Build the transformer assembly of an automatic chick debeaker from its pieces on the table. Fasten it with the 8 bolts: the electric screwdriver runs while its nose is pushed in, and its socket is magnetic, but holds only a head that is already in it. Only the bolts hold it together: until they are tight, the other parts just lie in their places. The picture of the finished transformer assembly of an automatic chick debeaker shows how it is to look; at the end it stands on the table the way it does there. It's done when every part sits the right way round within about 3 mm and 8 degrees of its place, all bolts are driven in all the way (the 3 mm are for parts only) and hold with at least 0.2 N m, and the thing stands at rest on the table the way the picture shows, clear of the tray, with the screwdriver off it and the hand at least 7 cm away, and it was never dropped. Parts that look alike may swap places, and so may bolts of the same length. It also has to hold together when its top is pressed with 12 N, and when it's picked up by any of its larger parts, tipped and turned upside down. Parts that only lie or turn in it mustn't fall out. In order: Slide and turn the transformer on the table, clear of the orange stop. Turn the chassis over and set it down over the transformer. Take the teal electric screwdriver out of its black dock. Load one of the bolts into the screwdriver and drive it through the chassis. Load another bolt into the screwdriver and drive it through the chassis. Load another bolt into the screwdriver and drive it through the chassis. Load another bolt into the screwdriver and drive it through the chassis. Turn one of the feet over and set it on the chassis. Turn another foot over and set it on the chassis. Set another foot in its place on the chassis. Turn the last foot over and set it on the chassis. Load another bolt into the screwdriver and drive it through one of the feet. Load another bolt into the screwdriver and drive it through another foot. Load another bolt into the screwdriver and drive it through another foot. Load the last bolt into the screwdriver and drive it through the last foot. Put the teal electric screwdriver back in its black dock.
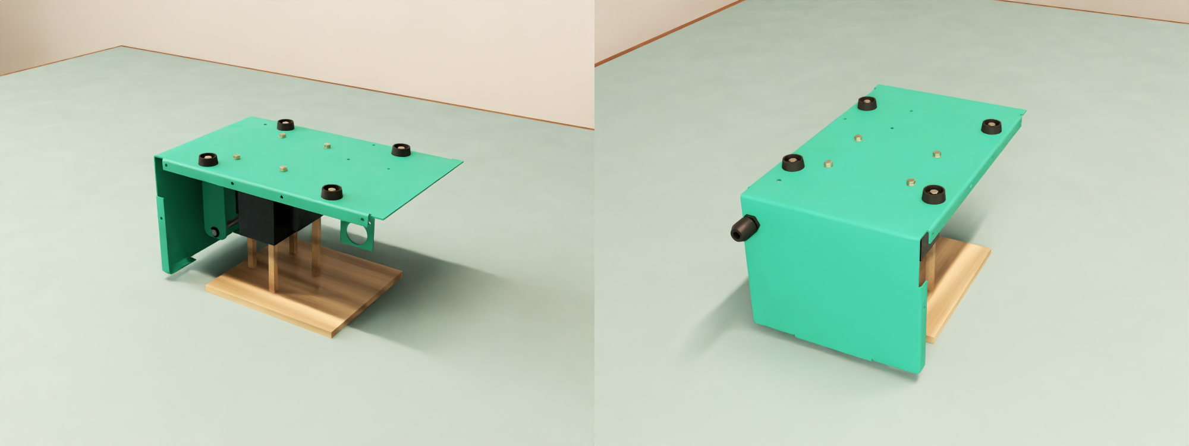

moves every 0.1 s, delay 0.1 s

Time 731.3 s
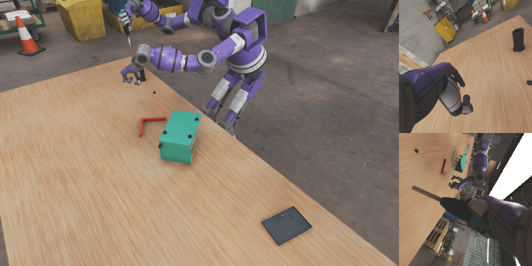C540 R382623630421534449554500416000t564596579i521535581m505531573r489524554e447652710 L412674549498600501592502460013t517473607i517433608m506457574r490460566e506640541

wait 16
L501501502500499500500
L506510511500495500500
L512519521500490500500
L516522526500488500500
L517521527500488500500
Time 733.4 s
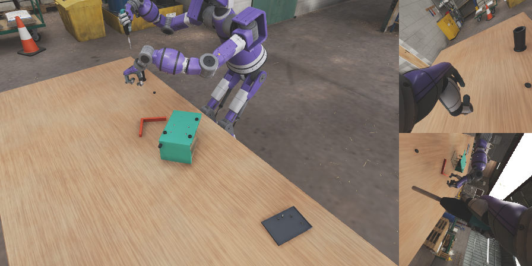C540 R382623630421534449554500416000t564596579i521535581m505531573r489524554e447652710 L414679554498600501594502467013t517473607i517433608m506457574r490460566e510645539

L517522528500488500500
L517522527501488500500
L516522527501488500500
L515522526500488500500
